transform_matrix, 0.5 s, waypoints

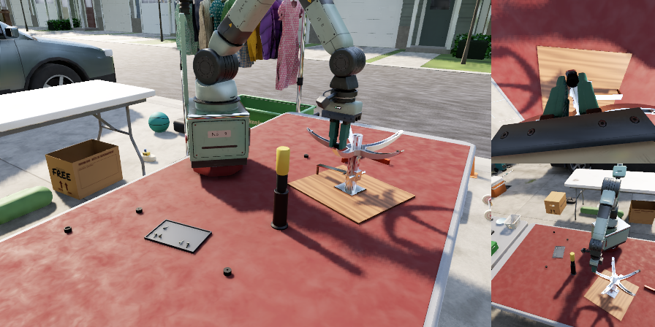R 304 -366 208, 0 -1 -100, -64 77 0, 19. Camera -134 -1239 548, 18 90 -40, 98 -19 1
matrix: -0.772 -0.636 0.001 0.304 -0.636 0.772 -0.006 -0.366 0.003 -0.005 -1.000 0.208; gripper: 0.019

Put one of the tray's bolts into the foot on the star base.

matrix: -0.772 -0.636 0.001 0.303 -0.636 0.771 -0.006 -0.366 0.003 -0.005 -1.000 0.217; gripper: 0.026
